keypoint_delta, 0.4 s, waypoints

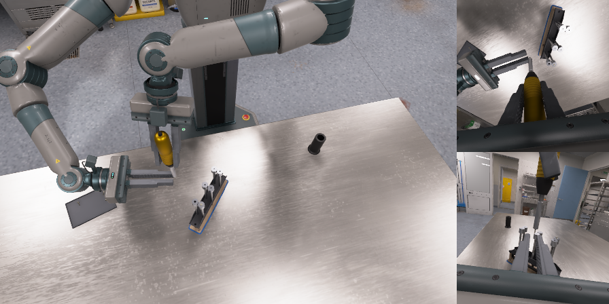R -150 740 336, 99 9 7, 7 -1 -100, 14. L -133 609 325, -3 91 -41, 100 0 -9, 33. Camera 922, 2 87 50, 100 -3 0

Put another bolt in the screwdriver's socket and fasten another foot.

R436471502488559499492547500 L547501497467500504533500498
